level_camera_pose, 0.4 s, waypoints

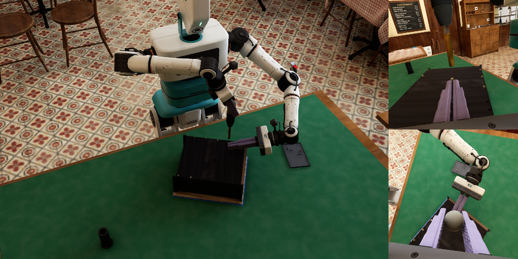R 136 1031 1126, 38 91 16, 37 0 -93, 33. L 139 1234 1119, -98 21 -3, -3 0 100, 2. Base. Camera 2160, -1 71 70, 100 2 0
R534758531538591516537500407033 L535808530402521497497500600002 B500500500

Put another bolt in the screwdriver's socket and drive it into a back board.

R535758530539591515537500407001 L535808530402520497497501600000
